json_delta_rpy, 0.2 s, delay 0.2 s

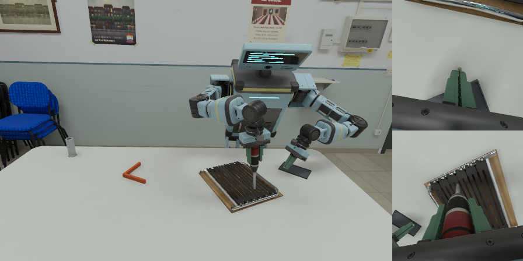R 610 -149 201, -4 13 -99, 20 -97 -14, 37. L 410 87 45, 11 -45 -88, -95 -32 4, 2. Base. Camera 1411 -408 654, -92 2 -38, 1 100 2

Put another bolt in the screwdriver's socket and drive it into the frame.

{"right": {"position": {"x": -42.9, "y": 14.9, "z": 8.3}, "rotation": {"roll": 4.3, "pitch": 5.3, "yaw": -10.0}, "grip": 0.24}, "left": {"position": {"x": 4.0, "y": -23.8, "z": 4.6}, "rotation": {"roll": -4.9, "pitch": -2.2, "yaw": -1.0}, "grip": 0.00}}
